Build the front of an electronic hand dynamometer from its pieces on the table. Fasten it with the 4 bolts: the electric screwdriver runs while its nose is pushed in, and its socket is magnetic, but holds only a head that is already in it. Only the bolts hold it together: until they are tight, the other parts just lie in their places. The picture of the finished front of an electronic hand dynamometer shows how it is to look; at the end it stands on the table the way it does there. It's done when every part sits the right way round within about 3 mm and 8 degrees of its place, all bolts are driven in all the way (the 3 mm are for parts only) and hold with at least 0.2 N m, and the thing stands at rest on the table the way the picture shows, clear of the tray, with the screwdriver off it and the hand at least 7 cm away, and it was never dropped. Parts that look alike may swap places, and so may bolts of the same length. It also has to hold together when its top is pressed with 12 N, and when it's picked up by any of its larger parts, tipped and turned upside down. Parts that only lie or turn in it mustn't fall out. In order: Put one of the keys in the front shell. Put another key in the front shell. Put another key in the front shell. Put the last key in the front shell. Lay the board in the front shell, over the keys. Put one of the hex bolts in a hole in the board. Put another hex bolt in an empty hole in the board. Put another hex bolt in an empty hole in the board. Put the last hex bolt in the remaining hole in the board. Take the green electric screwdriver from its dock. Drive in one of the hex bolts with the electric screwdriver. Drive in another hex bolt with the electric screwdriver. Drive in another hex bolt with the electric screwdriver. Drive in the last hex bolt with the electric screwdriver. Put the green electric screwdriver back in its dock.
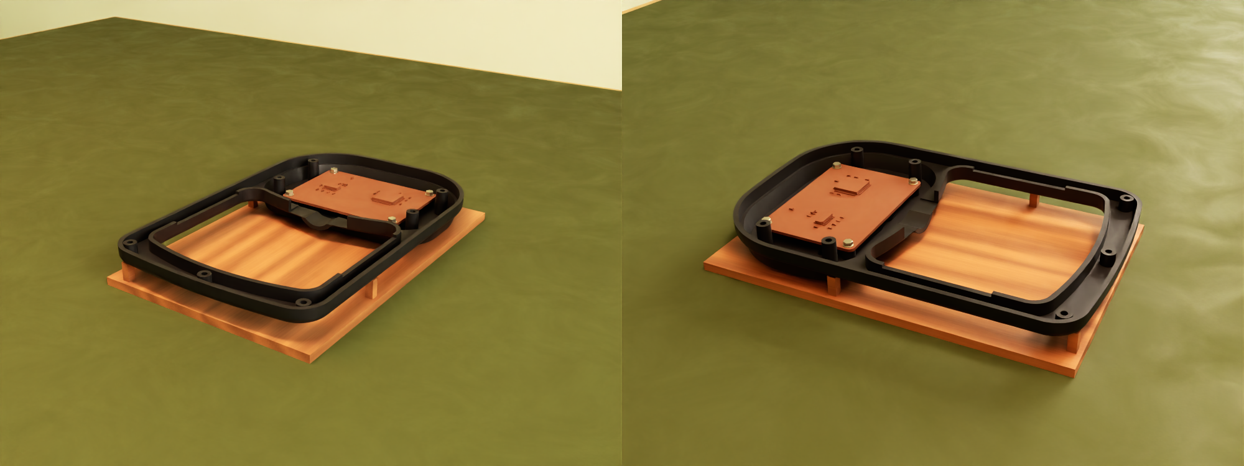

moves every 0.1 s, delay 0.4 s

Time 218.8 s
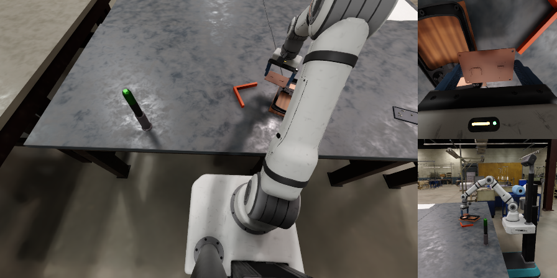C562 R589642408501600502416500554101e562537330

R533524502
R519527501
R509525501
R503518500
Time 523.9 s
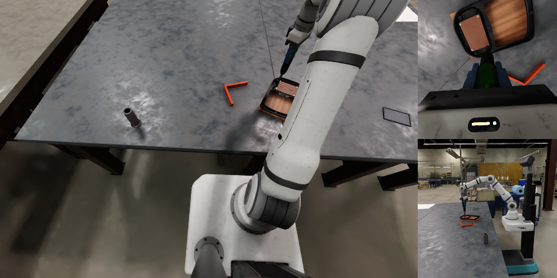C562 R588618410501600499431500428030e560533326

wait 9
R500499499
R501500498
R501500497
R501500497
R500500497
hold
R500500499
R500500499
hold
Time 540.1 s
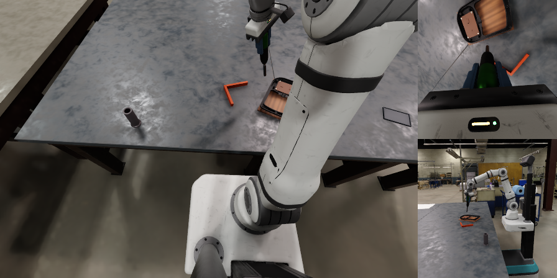C562 R547595395532594514436533431030e536515296

R444495486498500505500
R444495486497500505500
R444496485497500505500
R444496484498500505500
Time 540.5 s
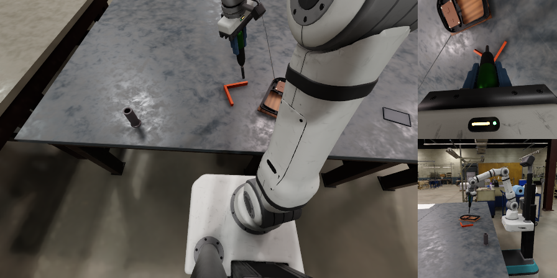C562 R524592389526596512434527430030e532514294

R444495484498500505500
R444496484498500505500
R444497485498500505500
R444497485498500505500
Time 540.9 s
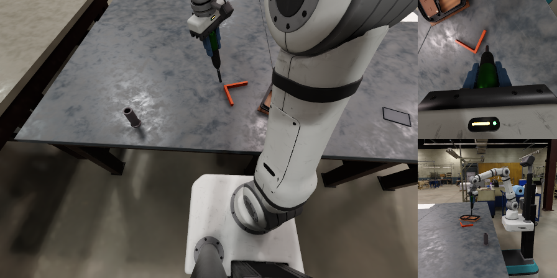C562 R501590383519598509433520429030e526515294

R444496485498500505500
R444497485497500505500
R443497485497500505500
R443497485498500505500
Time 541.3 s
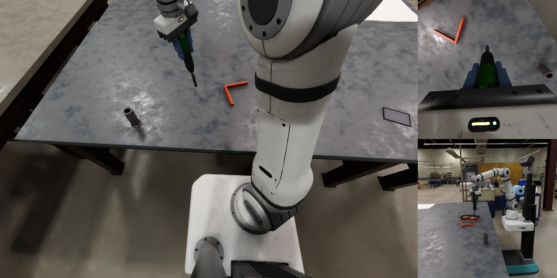C562 R477588376513599506431513428030e520517296

R444498484499500504500
R444500484499500504500
R445503485498500503500
R447508486499500503500
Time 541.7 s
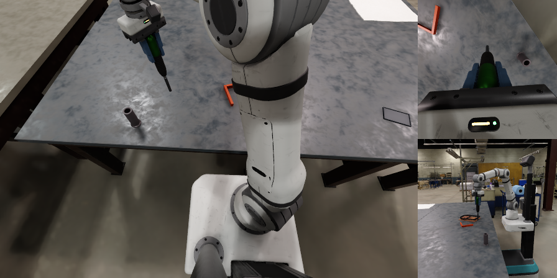C562 R454587370506600502431506428030e510521299

R452513486499500502500
R462519488
R474525492
R486528496
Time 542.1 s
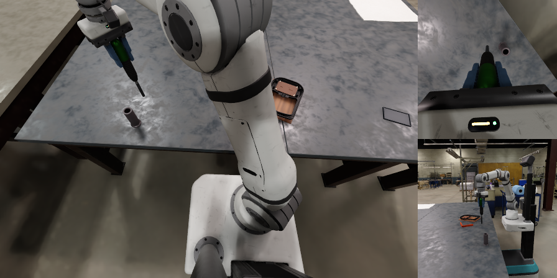C562 R431588364502600500431501428030e498527302

R494527499
R499526500
R500524500
R501521500
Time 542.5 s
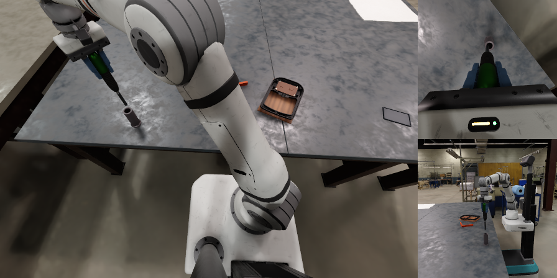C562 R416597360501600500431500428030e490532304

R500519500
R500517500
R500516500
R501514500
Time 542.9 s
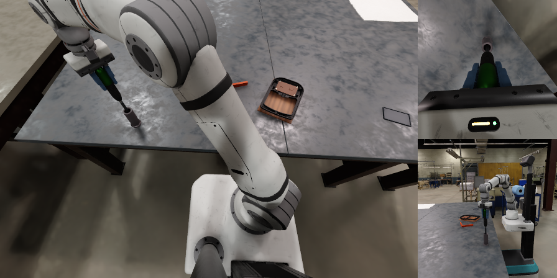C562 R416608360500600500431500428030e489533305

R500513500
R500512499
R500511499
R501510500
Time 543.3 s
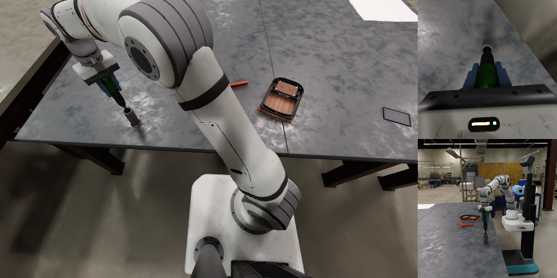C562 R415615360500600500431500428030e488534305

R501508500
R500507500
R500505499
R500504499
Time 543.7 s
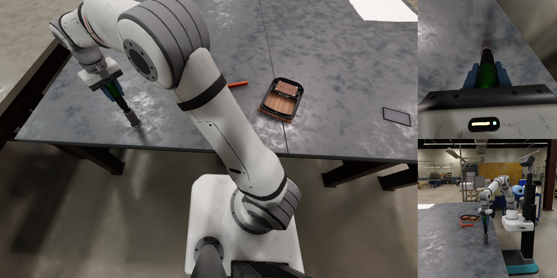C562 R416621360500600500431500428030e487535306

R500503500
R500502500
hold
hold
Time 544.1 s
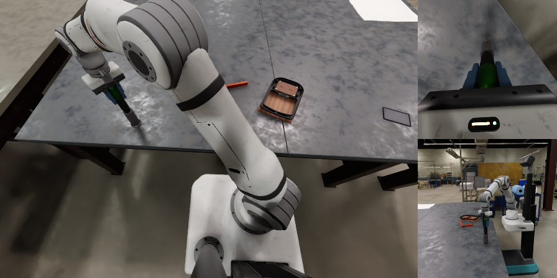C562 R416624360500600500431500428030e486536306

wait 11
R500501499500500501519
hold
hold
R499501500
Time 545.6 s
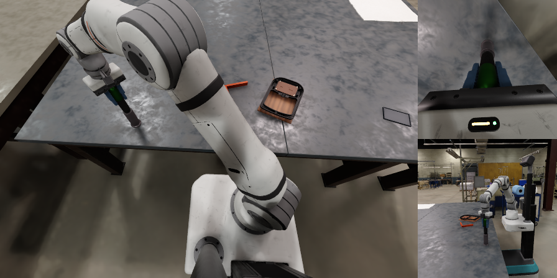C562 R416625360501600500431501428030e486536307

hold
hold
R500497500
R500493500
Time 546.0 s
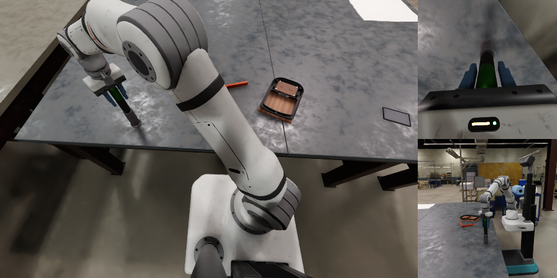C562 R415625360500600500431500428049e486536306

R500485500
R500477500
R501469500
R501464500
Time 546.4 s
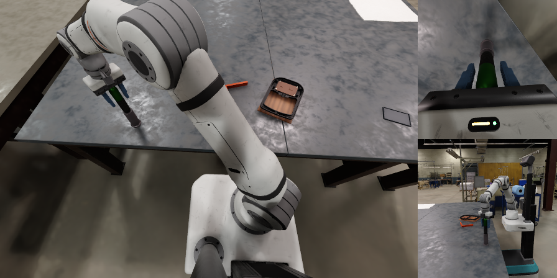C562 R415624360500600500431500428049e486536306

R500464500
R500468499
R500474499
R500482500
